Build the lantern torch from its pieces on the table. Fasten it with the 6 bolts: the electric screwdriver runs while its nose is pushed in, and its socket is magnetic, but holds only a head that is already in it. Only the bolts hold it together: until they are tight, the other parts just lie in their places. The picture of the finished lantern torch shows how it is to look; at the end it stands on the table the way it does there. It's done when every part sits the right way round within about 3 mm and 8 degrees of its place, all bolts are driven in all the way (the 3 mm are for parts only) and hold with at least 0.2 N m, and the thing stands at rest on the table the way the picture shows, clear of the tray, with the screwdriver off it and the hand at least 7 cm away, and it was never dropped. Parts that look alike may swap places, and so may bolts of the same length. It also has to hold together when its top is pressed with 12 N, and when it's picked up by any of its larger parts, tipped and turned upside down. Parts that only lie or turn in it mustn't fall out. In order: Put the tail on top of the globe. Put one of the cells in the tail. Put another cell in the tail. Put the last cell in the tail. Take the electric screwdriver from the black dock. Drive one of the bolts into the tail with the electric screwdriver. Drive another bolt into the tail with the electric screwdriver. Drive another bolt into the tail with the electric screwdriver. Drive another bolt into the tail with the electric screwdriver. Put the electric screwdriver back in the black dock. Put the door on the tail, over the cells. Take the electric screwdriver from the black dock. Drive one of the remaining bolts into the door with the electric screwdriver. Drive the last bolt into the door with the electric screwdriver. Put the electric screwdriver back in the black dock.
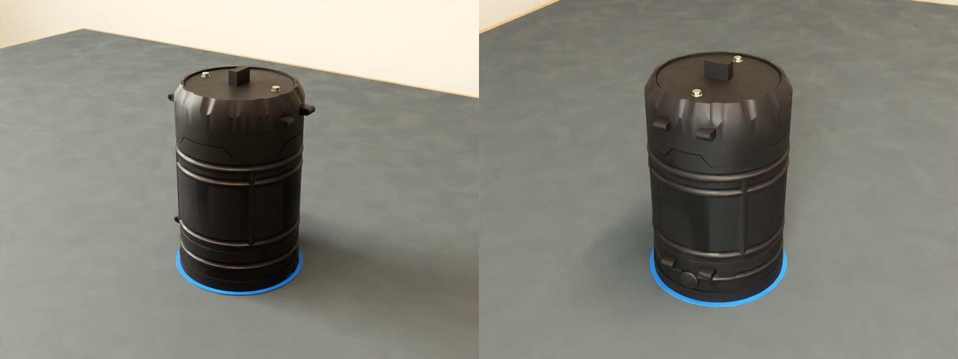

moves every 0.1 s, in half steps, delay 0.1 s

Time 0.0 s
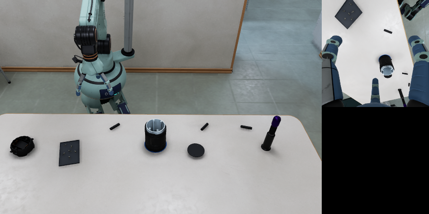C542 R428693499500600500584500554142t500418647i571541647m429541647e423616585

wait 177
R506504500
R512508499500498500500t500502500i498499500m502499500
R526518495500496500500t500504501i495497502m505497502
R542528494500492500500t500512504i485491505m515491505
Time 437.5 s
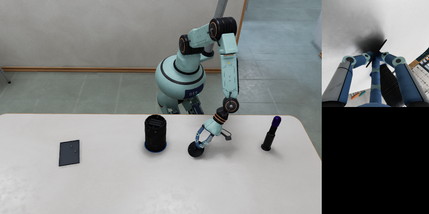C542 R549765479447579469432439460002t500488647i507504646m495504647e570646548

R498506500t500500499i502501500m496501499
R498508498t500499499i505503500m493503500
R498510498t500494499i509505500m489505500
R500510500t500493499
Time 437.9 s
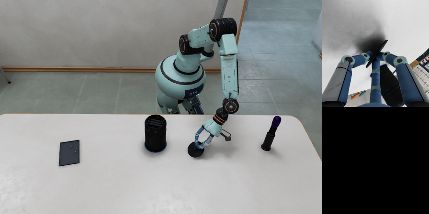C542 R549767479447579469432439460007t500486647i509506646m491506646e570646548

R502510502t500492500i508504501m491504501
R504510502t500496500m495503500
R508508502t500498500
R510506504i502501500
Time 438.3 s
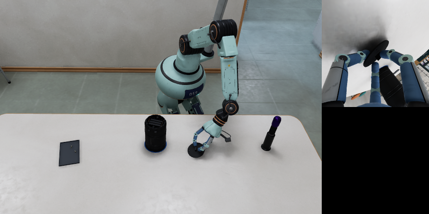C542 R549769479447579469432439460025t500479647i517510647m482510647e571648547

R510502506
R512500507
R512498507t500499500m499500500
R512498509
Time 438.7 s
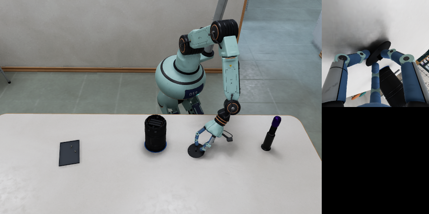C542 R552769480447579469432439460027t500478646i519511647m481511646e572648547

R510492508t500497500i502501500m497501500
R508484506t500498500
R506474504t500495500i505503500m495503500
R502466500502496498500
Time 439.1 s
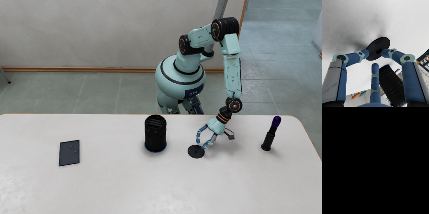C542 R554767482447579469432439460032t500476646i520512647m479512646e573646549

R498466498508492496500t500493500i507504500m494504500
R492472496516486495500
R488478493522478491500t500492500i508504500m492505500
R484484491529472487500t500494500i506503500
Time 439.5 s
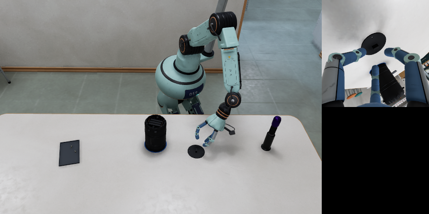C542 R553761482451582471433443452045t500469646i526515647m474515646e570641552

R482492491531468485500t500492500i507504500m492504500
R482494489529466483500t500493500i506504500m494504500
R483494487529464481500t500492500i507504500m493504500
R483496487527462479500t500493500i506504500m494504500
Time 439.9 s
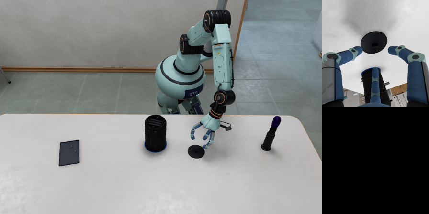C542 R550758480468593481444466424064t500460647i534520647m465520646e563639553

R482498489525462479500t500494500i506503500m494503500
R482498491523460479500t500496500
R484498491521462479500
R486500493517466479500
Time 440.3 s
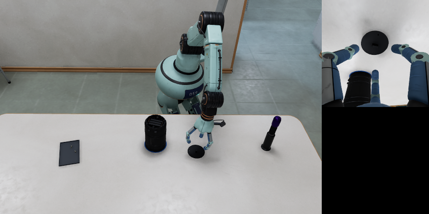C542 R547758478485598491462486408077t500453647i540523647m460523646e556640550

R490500494513472483500
R494500496509480488500
R496498498504488492500
hold
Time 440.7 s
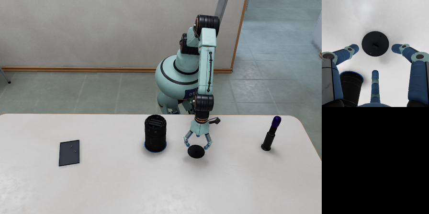C542 R545758477499600499482499402079t500452646i541523647m459524646e551643547

R500500500
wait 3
Ri501501500
Rt500495501i505503501m496503501
Rt500484503i514508502m486508503
Rt500473501i523514501m477514501
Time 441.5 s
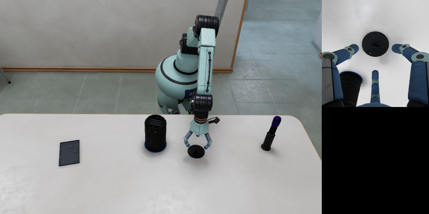C542 R545758477500600500483500401081t500451647i542524647m458524647e551643546

Rt500475500i525514499m475514499
Rt500481498i518510498m482510498
Rt500490498i509505498m491505498
hold
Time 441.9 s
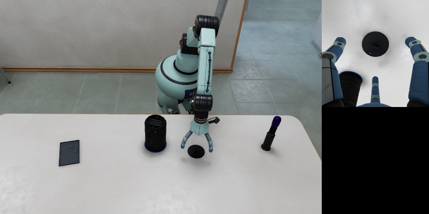C542 R545758477500600500483500401135t500425648i566538648m435538648e551643546

hold
hold
hold
hold
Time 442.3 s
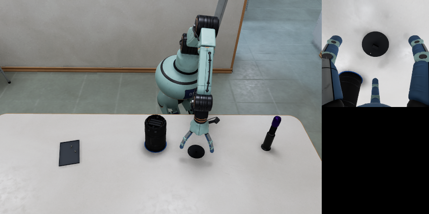C542 R545758477500600500483500401142t500418647i571541647m429541647e551643546

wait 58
R500502500t500506500i495497500m505497500
R500510500t500513500i489494500m510494500
R500522502500498500500m510494500
R500536502t500510499i491495499m509495499
R502546502500498500500t500506500i491495500m510495500
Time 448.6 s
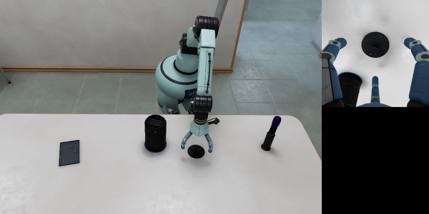C542 R545760477500600500484500401126t500429647i562536647m438535647e551644546

R502544502t500505500i490495500m510495500
R500540500500498500500t500505500i490494500m511494500
R500532500t500506500i490494500m510494500
R502528500t500507500i490494500m510494500
